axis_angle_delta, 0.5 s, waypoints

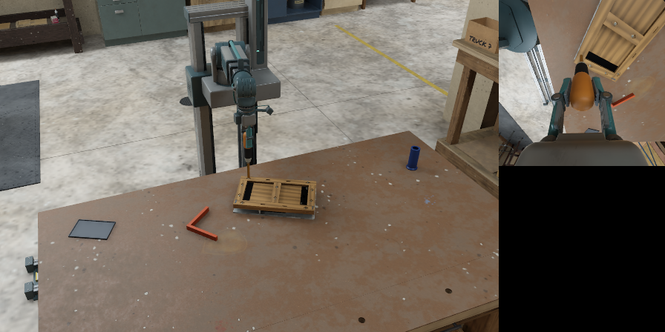R 589 -93 221, 2 -1 -100, 100 4 1, 34. Base. Camera 2134 -567 1209, -79 25 -56, 31 95 -2

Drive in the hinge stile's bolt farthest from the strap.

position: 0.1 -0.1 -0.6; rotation: 0.43 0.90 -0.02 0.5; gripper: 0.0
base: 0.0 0.0 0.0
